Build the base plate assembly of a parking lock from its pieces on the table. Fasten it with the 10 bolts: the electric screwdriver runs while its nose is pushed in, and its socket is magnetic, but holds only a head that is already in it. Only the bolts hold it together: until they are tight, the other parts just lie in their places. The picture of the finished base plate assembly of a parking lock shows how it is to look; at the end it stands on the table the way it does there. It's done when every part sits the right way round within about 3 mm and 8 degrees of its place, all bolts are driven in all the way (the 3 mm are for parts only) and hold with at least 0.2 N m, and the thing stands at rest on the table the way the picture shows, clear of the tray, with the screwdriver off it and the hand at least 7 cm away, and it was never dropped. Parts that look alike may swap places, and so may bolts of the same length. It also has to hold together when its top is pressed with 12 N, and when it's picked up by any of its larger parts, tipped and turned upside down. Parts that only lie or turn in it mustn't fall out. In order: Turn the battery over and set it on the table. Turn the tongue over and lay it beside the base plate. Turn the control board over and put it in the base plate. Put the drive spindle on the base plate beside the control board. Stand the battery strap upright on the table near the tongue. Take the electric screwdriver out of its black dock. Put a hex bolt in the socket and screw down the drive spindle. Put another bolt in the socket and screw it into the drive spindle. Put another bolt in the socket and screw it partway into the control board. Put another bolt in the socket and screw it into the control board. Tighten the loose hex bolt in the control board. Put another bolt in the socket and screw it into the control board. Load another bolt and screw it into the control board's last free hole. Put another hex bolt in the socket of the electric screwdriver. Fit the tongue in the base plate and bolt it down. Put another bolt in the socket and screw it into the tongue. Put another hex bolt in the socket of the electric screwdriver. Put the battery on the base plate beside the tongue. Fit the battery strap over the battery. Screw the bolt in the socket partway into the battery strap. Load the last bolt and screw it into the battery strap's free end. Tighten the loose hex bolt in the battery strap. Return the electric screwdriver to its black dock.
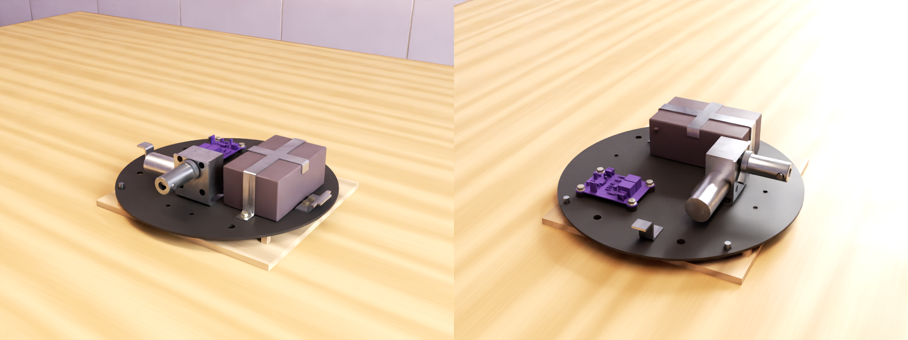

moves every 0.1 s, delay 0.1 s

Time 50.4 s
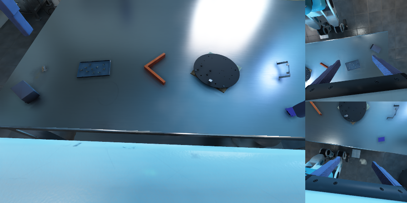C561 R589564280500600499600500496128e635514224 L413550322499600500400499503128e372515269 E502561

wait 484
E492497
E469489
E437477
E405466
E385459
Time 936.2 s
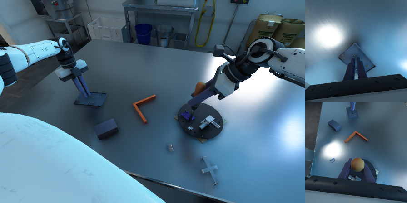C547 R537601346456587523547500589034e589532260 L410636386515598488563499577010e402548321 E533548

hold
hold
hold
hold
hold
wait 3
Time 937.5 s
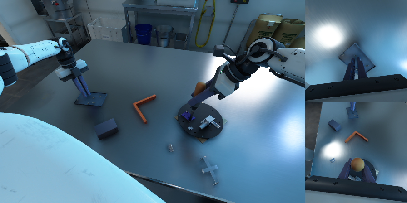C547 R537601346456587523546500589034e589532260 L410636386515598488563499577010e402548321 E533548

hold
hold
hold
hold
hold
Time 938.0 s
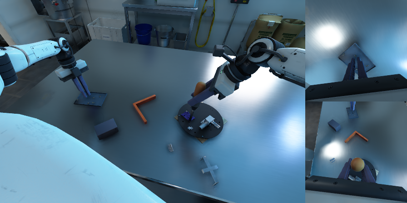C547 R537601346456587523547500589034e589532260 L410636386515598488563499577010e402548321 E533548

hold
hold
hold
hold
hold
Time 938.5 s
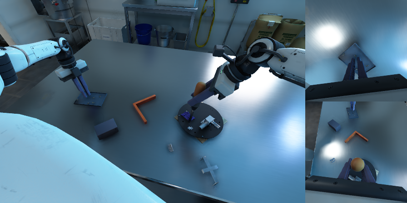C547 R537601346456587523546500589034e589532260 L410636386515598488563499577010e402548321 E533548

hold
hold
hold
hold
hold
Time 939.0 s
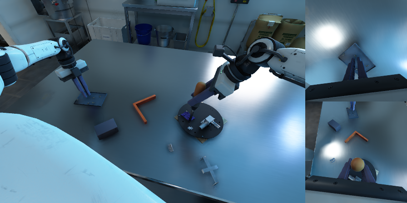C547 R537601346456587523547500589034e589532260 L410636386515598488563499577010e402548321 E533548

hold
hold
hold
hold
hold
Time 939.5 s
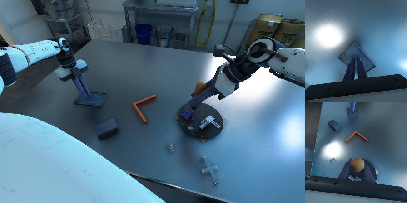C547 R537601346456587523547500589034e589532260 L410636386515598488563499577010e402548321 E533548

hold
hold
hold
hold
hold
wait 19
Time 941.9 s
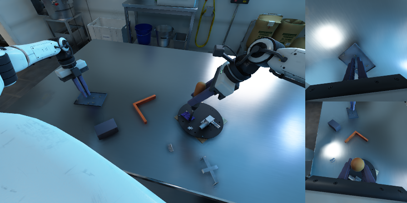C547 R537601346456587523546500589034e589532260 L410636386515598488563499577010e402548321 E533547

hold
hold
hold
hold
hold
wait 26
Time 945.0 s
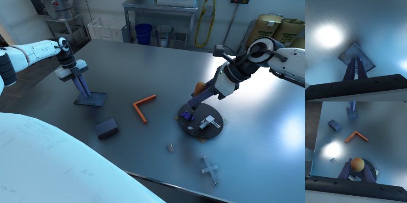C547 R537601346456587523546500589034e589532260 L410636386515598488563499577010e402548321 E533548

hold
hold
hold
hold
hold
hold
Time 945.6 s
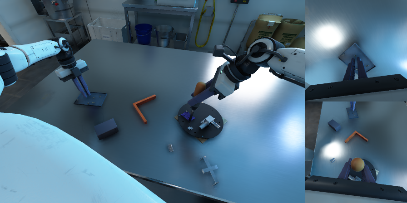C547 R537601346456587523546500589034e589532260 L410636386515598488563499577010e402548321 E533547

hold
hold
hold
R500500500 L500502500
R500502500 L499505500
R500504500 L499507499
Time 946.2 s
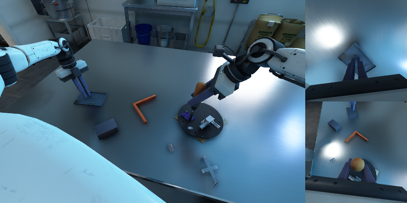C547 R537601346456587523547500589034e589532260 L410636386515598488563499578010e402548322 E533548

R500506501 L499507499500500500497
R500507501 L499505500
R500506500
hold
R501506500
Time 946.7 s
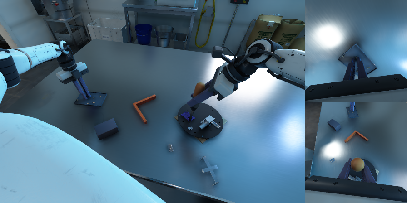C547 R537602347456587523547500589034e588532261 L409639386516598488563499578004e403549322 E533548

L500501500500500500497
hold
hold
R500505500
hold
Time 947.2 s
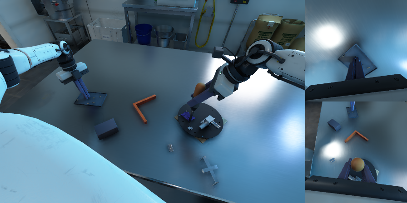C547 R537603347456587523547501588034e589532260 L409639386516598489563499578002e402549322 E533547

L500500501499500500509
hold
R501506501
L500497500
R500506500 L500492500500500500509
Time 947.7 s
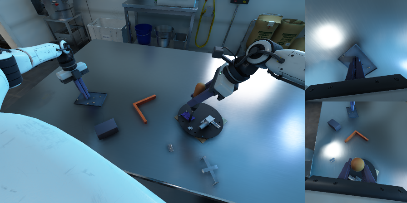C547 R537603347456587522547501589034e588532261 L409639386516598488563500578002e404550322 E533547

L500488500500500500509
R501505500 L501488500500500500509
L501492500500500500509
R501505500 L500497500500500500509
hold
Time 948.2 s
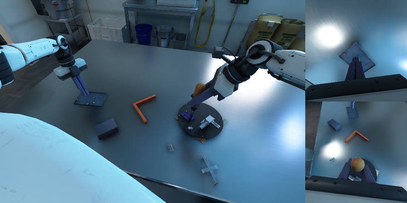C547 R537603347456587523547501589034e589533260 L409633386515598488563499577003e401547321 E533547

L500501500500500500509
hold
R501506500
hold
hold
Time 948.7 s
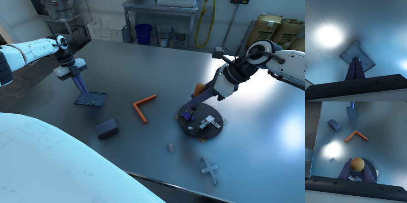C547 R537603346456587523547500589034e589533260 L409633385515598488563499577003e400547321 E533547

R501505499
hold
R500506500
R500506500
hold
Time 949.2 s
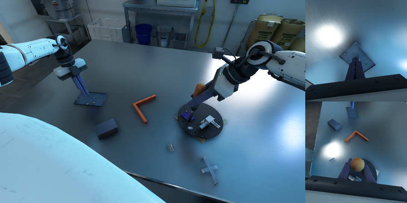C547 R537603346456587523547500588034e589533260 L409633385515598488563499577003e400547321 E533547

R500505500
R500506500
hold
hold
R500505500
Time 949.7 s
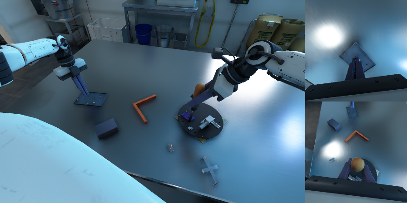C547 R537603346456587523547500588034e589533260 L409633385515598488563499577003e400547321 E533547

hold
hold
hold
hold
hold
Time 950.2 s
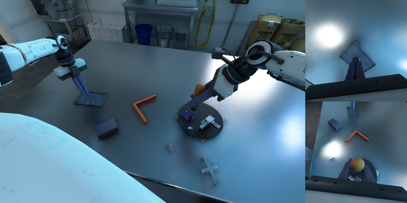C547 R537603346456587523546500589034e588533260 L409633385515598488563499577003e400547321 E533547

hold
hold
hold
hold
hold
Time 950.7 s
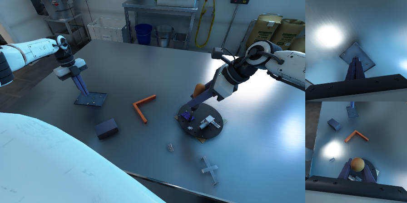C547 R537603346456587523546500589034e589533260 L409633385515598488563499577003e400547321 E533548

hold
hold
hold
hold
hold
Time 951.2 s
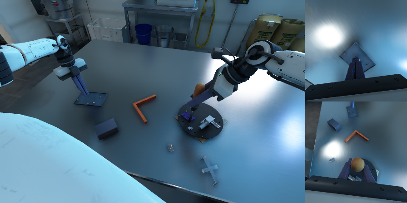C547 R537603346456587523547500589034e589533260 L409633385515598488563499577003e400547321 E533548

hold
hold
hold
hold
hold
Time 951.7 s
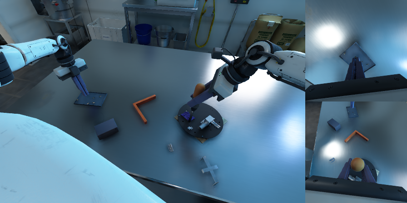C547 R537603346456587523547500589034e589533260 L409633385515598488563499577003e400547321 E533547

hold
hold
hold
hold
hold
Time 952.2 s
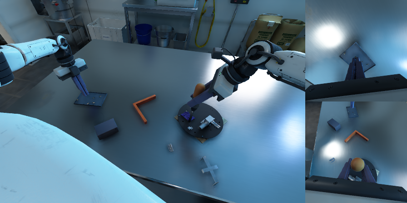C547 R537603346456587523547500589034e589533260 L409633385515598488563499577003e400547321 E533548

hold
hold
hold
hold
hold
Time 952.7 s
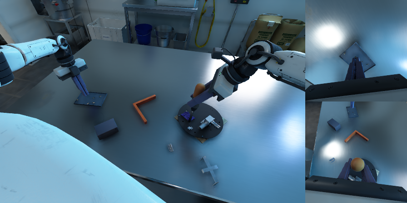C547 R537603346456587523547500589034e589533260 L409633385515598488563499577003e400547321 E533548

hold
hold
hold
hold
hold
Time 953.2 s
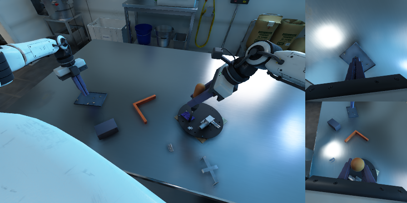C547 R537603346456587523547500589034e589533260 L409633385515598488563499577003e400547321 E533548

hold
hold
hold
hold
hold
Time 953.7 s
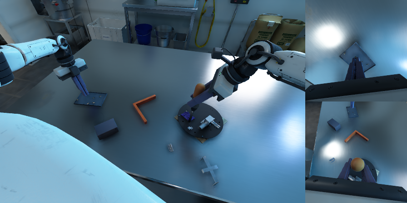C547 R537603346456587523547500588034e589533260 L409633385515598488563499577003e400547321 E533547

hold
hold
hold
hold
hold
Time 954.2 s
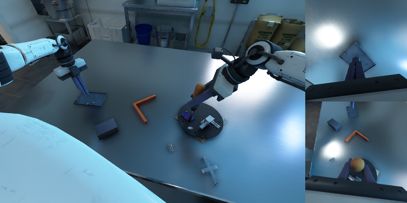C547 R537603346456587523547500588034e589533260 L409633385515598488563499577003e400547321 E533548

hold
hold
hold
hold
hold
